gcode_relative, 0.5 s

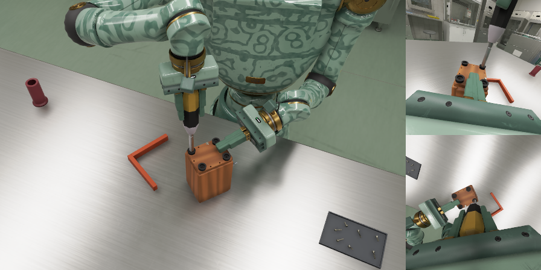R 494 -138 296, 12 5 -99, 39 -92 0, 33. L 473 -69 157, 57 -79 -21, -81 -58 0, 0. Base. Camera 1066 -32 933, -62 -9 -78, -14 99 0

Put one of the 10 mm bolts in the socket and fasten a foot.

T1 G91 G1 X-0.7 Y2.2 Z-0.6 A-0.3 B-0.2 C-0.1 S0.0
